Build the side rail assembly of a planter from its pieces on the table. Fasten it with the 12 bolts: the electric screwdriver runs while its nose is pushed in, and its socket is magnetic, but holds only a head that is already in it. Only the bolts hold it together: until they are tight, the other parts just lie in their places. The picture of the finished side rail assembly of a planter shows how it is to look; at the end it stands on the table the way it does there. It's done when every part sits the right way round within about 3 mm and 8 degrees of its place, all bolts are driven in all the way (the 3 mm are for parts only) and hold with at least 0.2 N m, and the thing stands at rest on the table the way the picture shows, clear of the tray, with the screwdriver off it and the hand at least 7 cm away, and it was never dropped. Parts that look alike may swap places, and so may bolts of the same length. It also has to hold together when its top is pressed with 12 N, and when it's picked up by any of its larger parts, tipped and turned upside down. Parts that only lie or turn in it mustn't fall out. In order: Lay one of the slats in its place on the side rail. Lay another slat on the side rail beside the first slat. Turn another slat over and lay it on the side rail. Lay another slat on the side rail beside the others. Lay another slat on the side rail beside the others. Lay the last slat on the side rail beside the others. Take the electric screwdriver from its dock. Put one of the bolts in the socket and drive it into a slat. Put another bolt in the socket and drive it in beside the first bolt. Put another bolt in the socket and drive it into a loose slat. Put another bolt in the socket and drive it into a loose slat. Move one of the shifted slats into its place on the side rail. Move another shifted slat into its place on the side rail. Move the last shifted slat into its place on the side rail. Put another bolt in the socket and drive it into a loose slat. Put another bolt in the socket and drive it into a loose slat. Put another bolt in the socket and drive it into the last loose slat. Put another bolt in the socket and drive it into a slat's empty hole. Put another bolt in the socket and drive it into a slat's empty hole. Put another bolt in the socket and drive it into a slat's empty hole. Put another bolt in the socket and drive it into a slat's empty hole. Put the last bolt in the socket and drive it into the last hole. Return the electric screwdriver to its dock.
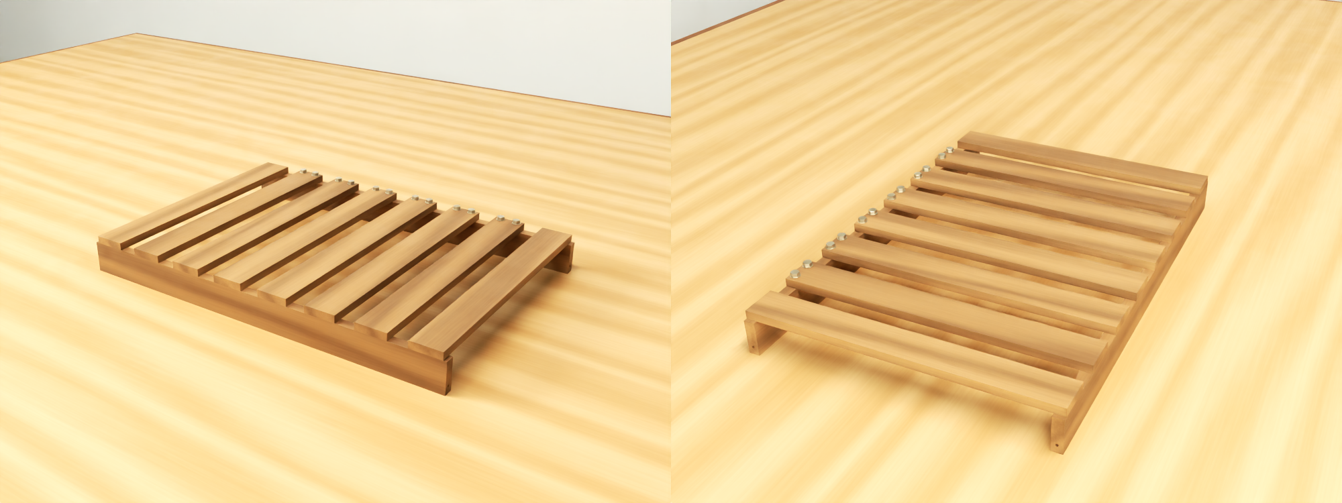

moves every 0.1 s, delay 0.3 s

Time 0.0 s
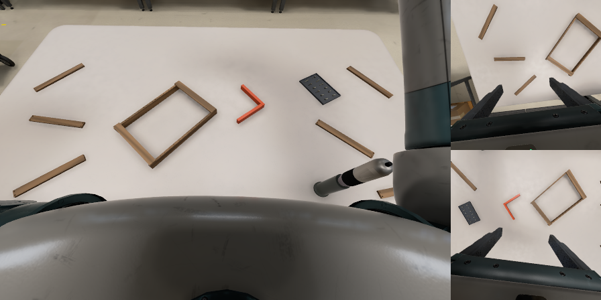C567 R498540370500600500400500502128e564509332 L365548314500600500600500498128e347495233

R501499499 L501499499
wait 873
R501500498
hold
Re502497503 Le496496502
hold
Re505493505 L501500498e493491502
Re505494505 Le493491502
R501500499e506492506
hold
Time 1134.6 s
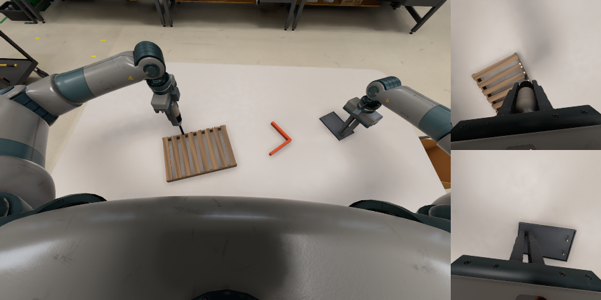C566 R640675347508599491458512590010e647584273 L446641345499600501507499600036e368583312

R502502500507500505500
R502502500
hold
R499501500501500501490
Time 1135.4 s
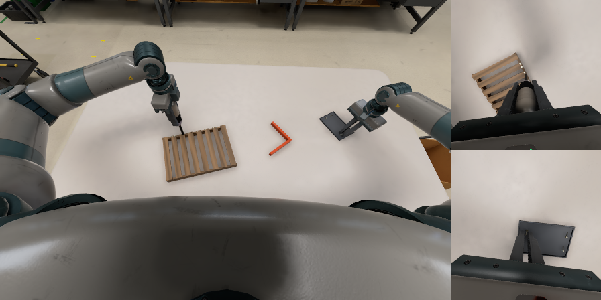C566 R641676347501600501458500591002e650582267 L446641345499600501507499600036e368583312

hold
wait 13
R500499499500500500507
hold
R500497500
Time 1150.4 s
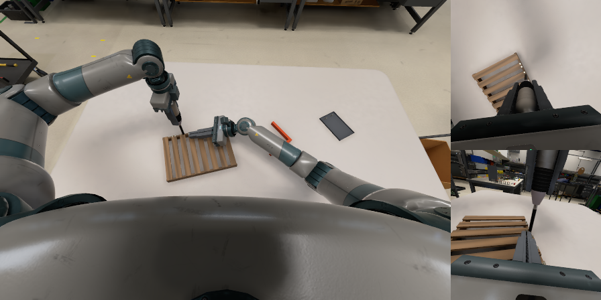C566 R454667340407536506506500600002e581638281 L446640345500600500507500600036e368582312

R499491503500500501500 L502443506e500450517
R498484509501500504500 L502446515e504452517
R496479522501500509500 L501459530
R493477537501500514500 L500475542500499501500
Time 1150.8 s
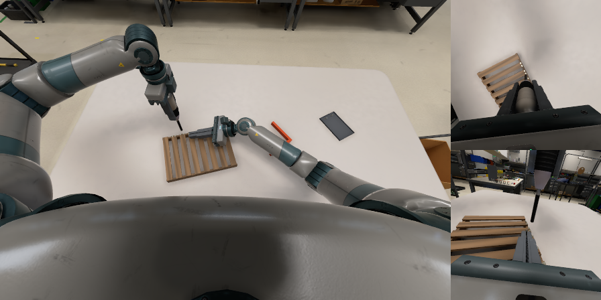C566 R454667340407536506506500600002e581638281 L446629345500600501507499600036e368575314

R490477548501500517500 L500491547
R488478552501500518500 L499500546
R486479547501501517500 L500504533
R486481539501501515500 L500504519
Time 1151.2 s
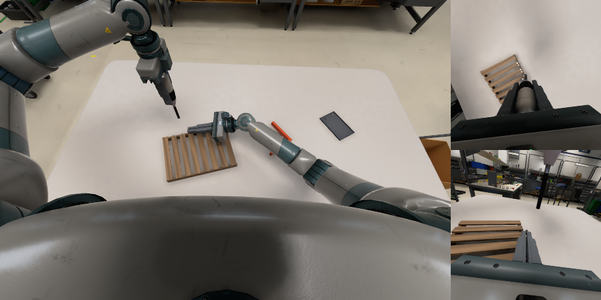C566 R453661346405529506506500600002e578638283 L446615352500600500507500600036e370562319

R487485525501501511500 L501502507501500500500
R491491512
R495495504
hold
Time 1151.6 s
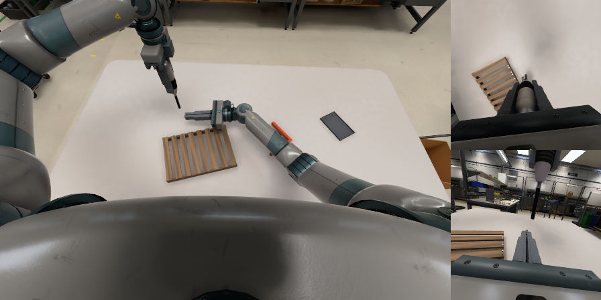C566 R448654362401509505505500600002e562637289 L446616364499600500506500600036e374562322

hold
hold
hold
hold
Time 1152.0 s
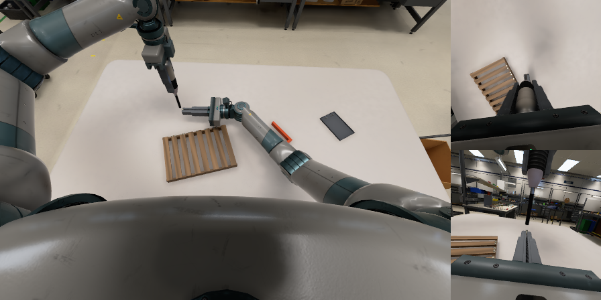C566 R446653365400506506506500600002e560636290 L446617365499600500506500600036e374562322

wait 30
L504501499
L507504500
L507505500
L505505500
L503504499
L501504499
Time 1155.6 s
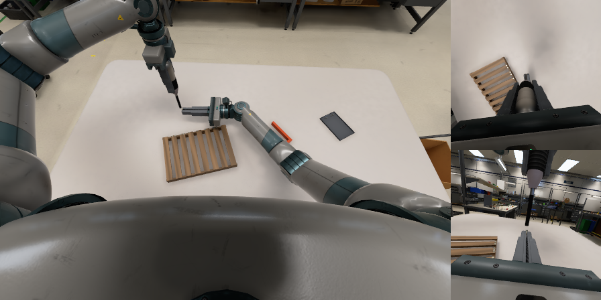C566 R446653365400506506506500600002e560636290 L447618365499600500506500600036e375563323

L501504499
L501505499
L501506499
L501508499
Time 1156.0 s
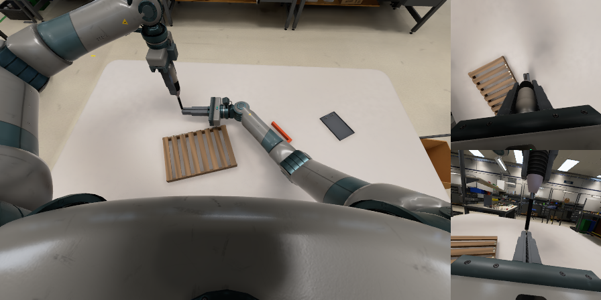C566 R446653365400506506506500600002e559636290 L448620365499600500506500600036e375564323

R501496499500500501507
hold
hold
hold
